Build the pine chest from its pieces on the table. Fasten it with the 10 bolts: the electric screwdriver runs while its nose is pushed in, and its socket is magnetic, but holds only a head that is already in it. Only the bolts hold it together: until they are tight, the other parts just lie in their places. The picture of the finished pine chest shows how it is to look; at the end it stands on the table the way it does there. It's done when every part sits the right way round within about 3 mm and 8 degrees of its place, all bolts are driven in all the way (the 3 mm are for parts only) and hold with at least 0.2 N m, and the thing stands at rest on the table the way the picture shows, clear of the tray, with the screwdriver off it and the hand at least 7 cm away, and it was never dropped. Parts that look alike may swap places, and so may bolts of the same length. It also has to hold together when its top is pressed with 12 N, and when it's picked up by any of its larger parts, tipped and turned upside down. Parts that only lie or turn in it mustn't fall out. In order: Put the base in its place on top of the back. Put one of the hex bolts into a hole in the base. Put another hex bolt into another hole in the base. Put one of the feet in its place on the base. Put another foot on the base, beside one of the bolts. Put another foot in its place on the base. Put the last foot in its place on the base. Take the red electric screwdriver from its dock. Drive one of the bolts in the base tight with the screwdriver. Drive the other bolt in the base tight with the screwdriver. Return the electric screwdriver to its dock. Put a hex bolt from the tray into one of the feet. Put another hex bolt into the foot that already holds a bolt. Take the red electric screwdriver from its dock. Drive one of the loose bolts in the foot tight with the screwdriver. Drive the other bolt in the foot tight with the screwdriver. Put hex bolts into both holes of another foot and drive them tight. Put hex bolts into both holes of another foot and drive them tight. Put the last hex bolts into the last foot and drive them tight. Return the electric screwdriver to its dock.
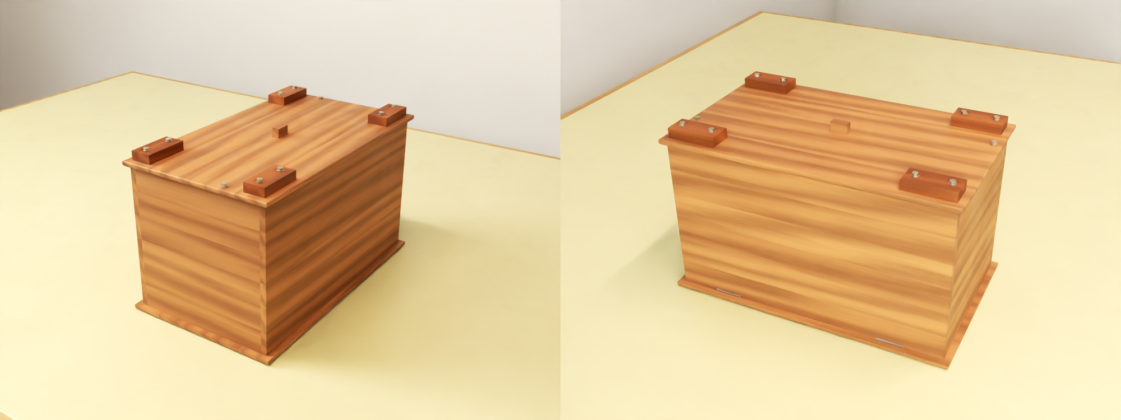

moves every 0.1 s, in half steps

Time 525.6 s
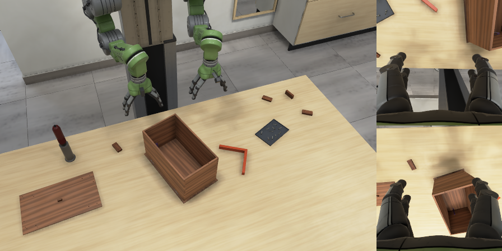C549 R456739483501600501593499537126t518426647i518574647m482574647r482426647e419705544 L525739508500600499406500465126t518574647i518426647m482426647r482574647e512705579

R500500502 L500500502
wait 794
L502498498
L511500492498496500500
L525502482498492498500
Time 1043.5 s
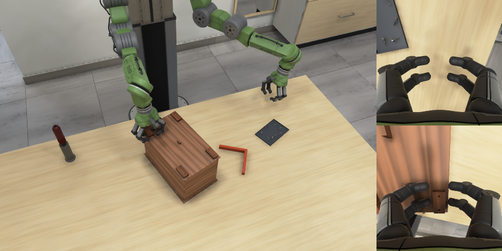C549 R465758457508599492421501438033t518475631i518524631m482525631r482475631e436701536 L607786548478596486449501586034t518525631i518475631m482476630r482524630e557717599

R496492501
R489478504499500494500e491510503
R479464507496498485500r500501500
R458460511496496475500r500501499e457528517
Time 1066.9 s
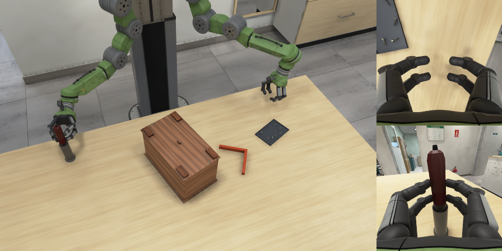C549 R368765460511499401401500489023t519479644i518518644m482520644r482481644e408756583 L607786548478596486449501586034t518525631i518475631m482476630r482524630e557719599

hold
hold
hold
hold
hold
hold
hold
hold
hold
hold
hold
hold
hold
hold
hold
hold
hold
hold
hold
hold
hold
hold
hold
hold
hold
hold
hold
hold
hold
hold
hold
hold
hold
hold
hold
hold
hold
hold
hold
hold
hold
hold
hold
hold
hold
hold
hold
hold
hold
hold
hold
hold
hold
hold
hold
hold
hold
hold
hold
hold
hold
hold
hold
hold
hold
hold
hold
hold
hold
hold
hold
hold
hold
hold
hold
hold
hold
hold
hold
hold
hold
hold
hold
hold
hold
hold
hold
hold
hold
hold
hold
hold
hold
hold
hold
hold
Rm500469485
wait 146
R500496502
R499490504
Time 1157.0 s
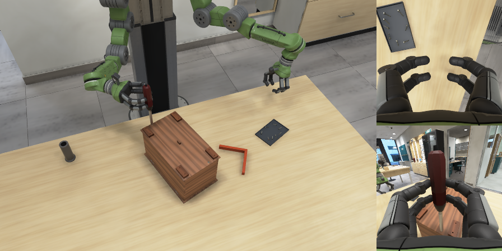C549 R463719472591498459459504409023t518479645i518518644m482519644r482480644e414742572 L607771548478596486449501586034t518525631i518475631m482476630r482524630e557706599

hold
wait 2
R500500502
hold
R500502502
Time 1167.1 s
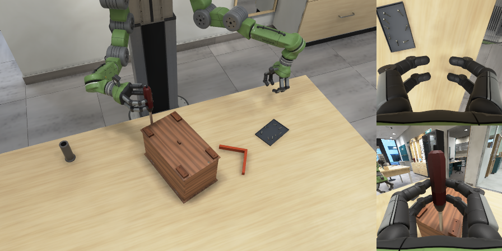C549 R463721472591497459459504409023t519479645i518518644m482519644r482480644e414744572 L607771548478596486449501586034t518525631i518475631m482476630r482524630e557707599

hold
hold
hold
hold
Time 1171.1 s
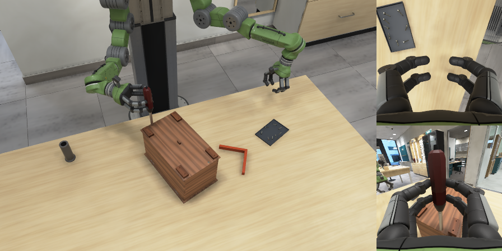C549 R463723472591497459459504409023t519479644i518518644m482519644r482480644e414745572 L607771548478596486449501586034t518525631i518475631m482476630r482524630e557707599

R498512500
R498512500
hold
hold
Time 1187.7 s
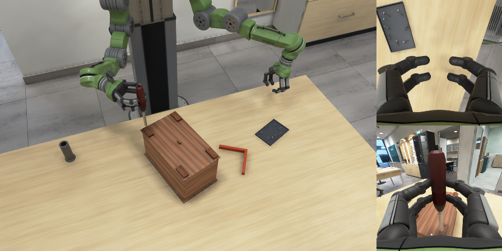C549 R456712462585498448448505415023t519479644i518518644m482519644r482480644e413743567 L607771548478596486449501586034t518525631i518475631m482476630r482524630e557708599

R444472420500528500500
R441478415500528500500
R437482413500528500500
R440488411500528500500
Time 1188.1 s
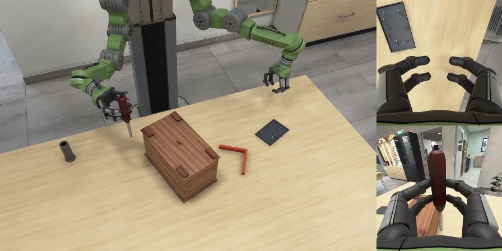C549 R444708444574499433433505426023t519479644i518518644m482519644r482480644e410739558 L607771547478596486449501586034t518525631i518475631m482476630r482524630e557708599

R445490418500530500500
R452492431500530500500
R463492451500524500500
R476496472500518500500
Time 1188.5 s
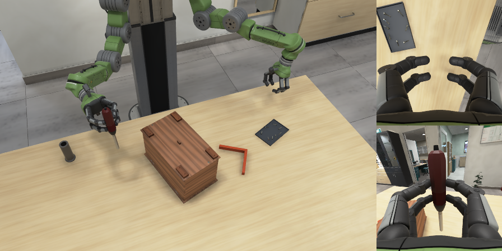C549 R435707430562499421421505438023t519479644i518518644m482519644r482480644e409735551 L607771547478596486449501586034t518525631i518475631m482476630r482524630e557708600

R488498488
hold
R500496502500502500500
R500496502
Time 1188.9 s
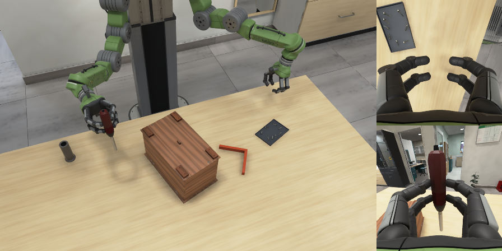C549 R434707429559499419419505441023t519479644i518518644m482519644r482480644e409735551 L607771548478596486449501586034t518525631i518475631m482476630r482524630e557708600

hold
hold
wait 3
B503500500
B512500500
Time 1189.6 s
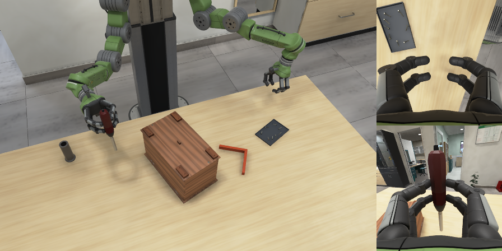C549 R434707429559499419419505441023t519479644i518518644m482519644r482480644e409735551 L607771547478596486449501586034t518525631i518475631m482476630r482524630e557708599

B523499500
B534499500
B542499500
B548499500
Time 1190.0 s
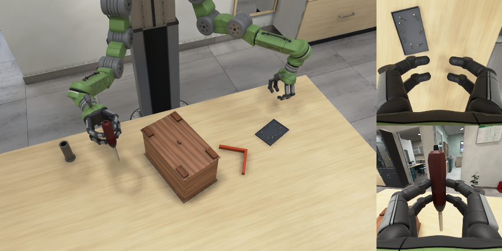C549 R439707414559499419419505441023t519479644i518518644m482519644r482480644e414735538 L612771533478596486449501586034t518525631i518475631m482476630r482524630e562708587

B550499500
B548499500
B542499500
B535499500
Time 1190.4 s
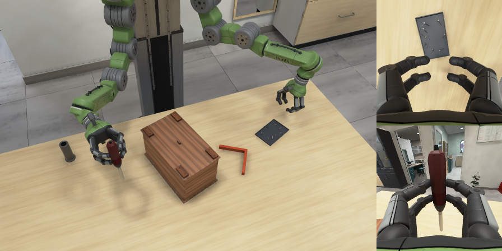C549 R446708395559499419419505441023t519479644i518518644m482519644r482480644e421735520 L619772514478596486449500586034t518525631i518475631m482476630r482524630e568708569

B525500500
B513500500
hold
hold
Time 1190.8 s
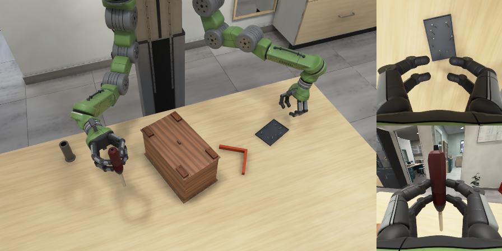C549 R448707391559499419419505441023t519479644i518518644m482519644r482480644e423735514 L621771510478596486449500586034t518525631i518475631m482476630r482524630e570708563

Rr500530485
hold
hold
hold
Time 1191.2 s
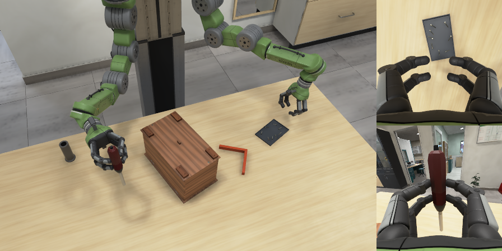C549 R447707391559499419419505441023t519479644i518518644m482519644r482480644e423735514 L621771510478596486449500586034t518525631i518475631m482476630r482524630e570708562

hold
hold
hold
hold
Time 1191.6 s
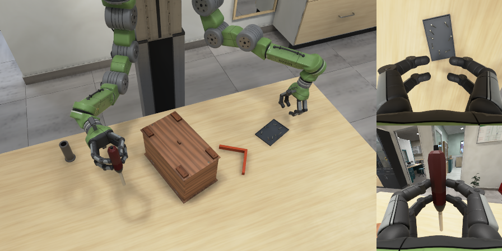C549 R447707392559499419419505441023t519479644i518518644m482519644r482480644e423735514 L621771510478596486449501586034t518525631i518475631m482476630r482524630e570708562

hold
hold
hold
hold
hold
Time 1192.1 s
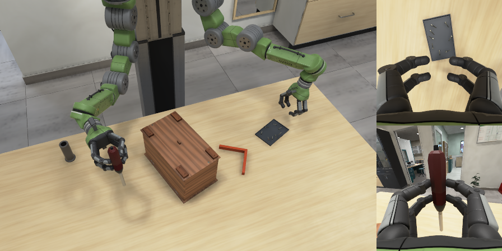C549 R447707391559499419419505441023t519479644i518518644m482519644r482480644e423735514 L621771510478596486449501586034t518525631i518475631m482476630r482524630e570708562

hold
hold
hold
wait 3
L498500502500492500500
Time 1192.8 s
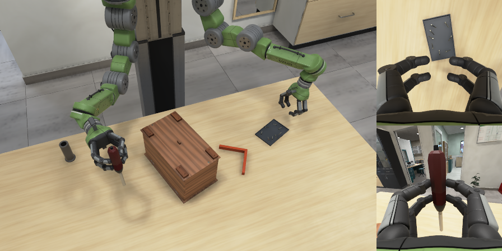C549 R447707391559499419419505441023t519479644i518518644m482519644r482480644e423735514 L621771510478596486449501586034t518525631i518475631m482476630r482524630e570708562

L498502502500484500500t500498499i500503499m500502500r500498500e493514503
L495504503500470498500i500504499m500503499r500497499e486528510
Re500496498 L493510505502456498500t500496498i500507497m500506498r500494498e479540515
L493512505502442498500t500495498i500508497m500508497r500492497e473546516
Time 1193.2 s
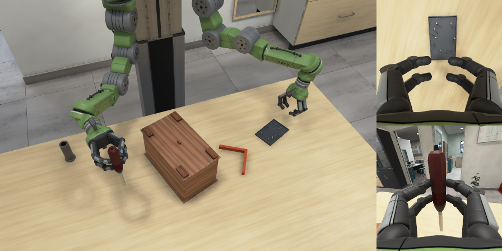C549 R447707391559499419419505441023t519479644i518518644m482519644r482480644e423736513 L620773510482597483432500574027t518522630i518479630m482479630r482521630e567713564

Re500494500 L493516505502434498500t500497499i500504499m500504499r500495499
L491522505502430498500t500496499i500504499m500505499r500495499e467532517
L489522502502430498500t500498500i500502500m500502500r500498500
L487530504502430500500t500496500i500504499m500504499r500496499
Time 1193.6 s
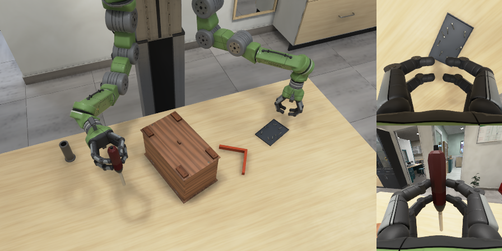C549 R447707392559499419419505441023t519479644i518518644m482519644r482480644e423736513 L619777511493597478405500533017t518517629i518485628m482485628r482515628e560720568

L491526503502430498500i500502500m500502500r500498500
L491532505502430500500t500496499i500504499m500505499r500496499
L489532504502430500500t500496499i500505499m500505499r500495499
L489532502504430501500t500496499i500505499m500505499
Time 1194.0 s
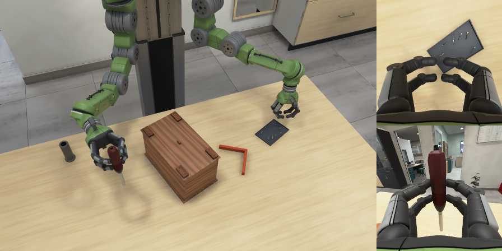C549 R447707391559499419419505441023t519479644i518518644m482519644r482480644e423736513 L617784511504598479402500482008t518513628i518489627m482489627r482511627e554723571

L489534502504430501500t500497500i500504500m500504500r500496500
L490534500502430500500t500497500i500504500m500503500r500497500
L491532503502432500500t500502503i500495504m500495504r500505504
L494526501502440500500
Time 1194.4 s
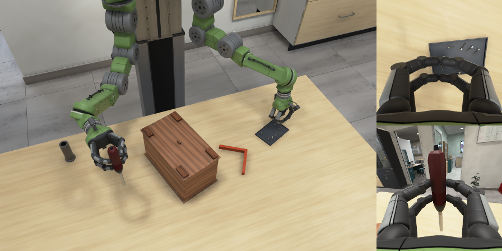C549 R447707391559499419419505441023t519479644i518518644m482519644r482480644e423736513 L616791511512598486423500437002t518510629i518492628m482492628r482508628e550725571

L496524501502450502500
L498516502500466500500i500498501
L498512502500480500500
L498504502500490500500
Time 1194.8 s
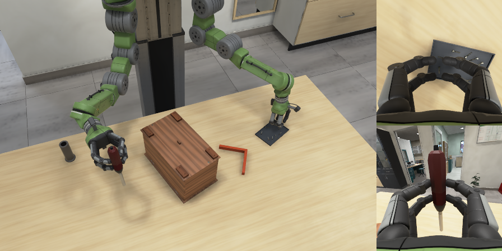C549 R447707391559499419419505441023t519479644i518518644m482519644r482480644e423736513 L615795511515598490442500418010t518513631i518487631m482487631r482513631e550725569

hold
hold
hold
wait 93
L500502502
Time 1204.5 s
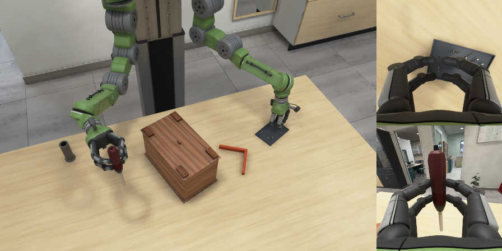C549 R447707391559499419419505441023t519479644i518518644m482519644r482480644e423736513 L615795511515598490444500417010t518513631i518487631m482487631r482513631e550725569

L502508502
L502516502
L499522504
L499522504498500500500
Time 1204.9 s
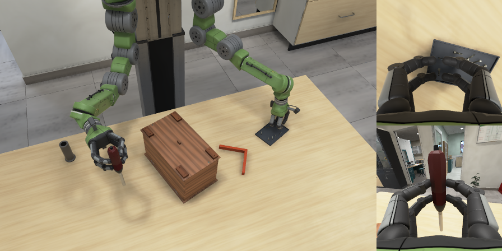C549 R447707391559499419419505441023t519479644i518518644m482519644r482480644e423736513 L615798511515598490444500417010t518513631i518487631m482487631r482513631e550726569

L499520504
L500516502
L500512502
L500508502
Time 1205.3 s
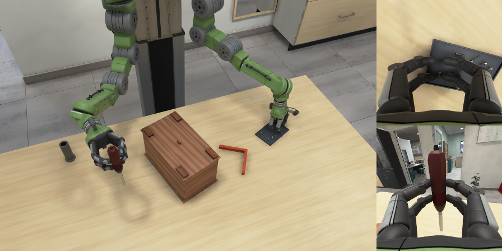C549 R447707391559499419419505441023t519479644i518518644m482519644r482480644e423736513 L616802511515598490444500417010t518513631i518487631m482487630r482513631e550728569

L500508502t500499500i500501500r500499500
L500510502t500498499i500502499m500502500r500498499
Lt500496498i500505497m500505498r500495498
L499508504t500495497i500507496m500506497r500493497
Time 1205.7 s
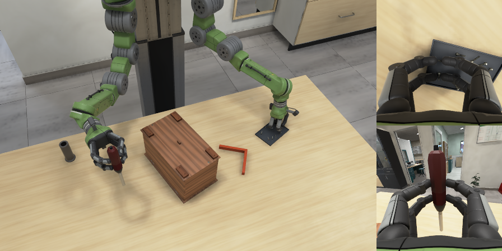C549 R447707391559499419419505441023t519479644i518518644m482519644r482480644e423736513 L616802511515598490444500417005t518511630i518489629m482490629r482511629e551728569

Lt500496498i500507497m500506498r500494497
Lt500497499r500495498
Lt500497499i500503499
Lt500498500i500502500m500503500r500497499
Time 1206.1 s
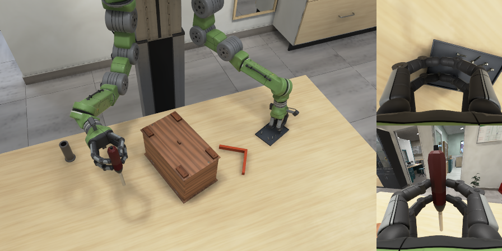C549 R447707391559499419419505441023t519479644i518518644m482519644r482480644e423736513 L616802511515598490444500417000t518507628i518494627m482492628r482507628e551728569

Lt500498499i500503499m500504499r500496498
Li500502499m500503499r500497498
Li500503499m500504499r500496498
hold
Lt500497499i500504498m500506498r500494498
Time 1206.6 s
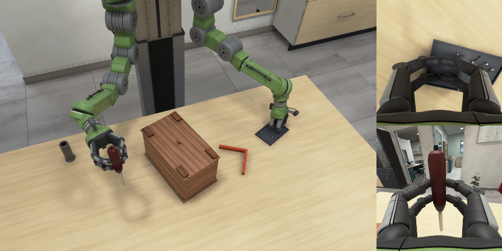C549 R447707391559499419419505441023t519479644i518518644m482519644r482480644e423736513 L616802511515598490444500417000t518507629i518494628m482493628r482507628e551728569

hold
Li500504498m500506498
hold
hold
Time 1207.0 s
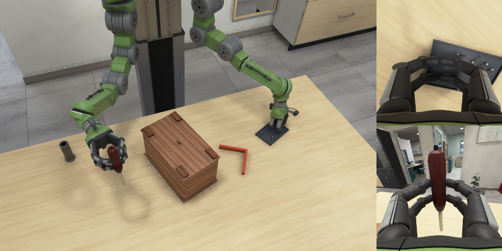C549 R447707391559499419419505441023t519479644i518518644m482519644r482480644e423736513 L616802511515598490444500417000t518506629i518494628m482493629r482506629e551728569

hold
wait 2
Le502486498
Re500500498
Le500494498
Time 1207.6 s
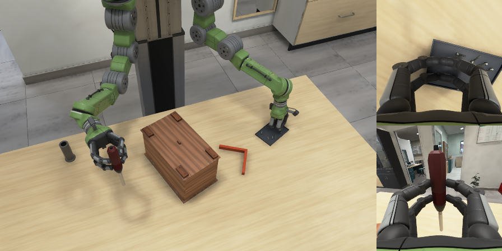C549 R447707391559499419419505441023t519479644i518518644m482519644r482480644e423735514 L616802511515598490444500417000t518506629i518494628m482493629r482506629e551726569

Lm500505498
L500500502t500498499i500503499m500504498r500497498
L498490502i500502500m500503499
L500482502t500499500i500501500r500498499
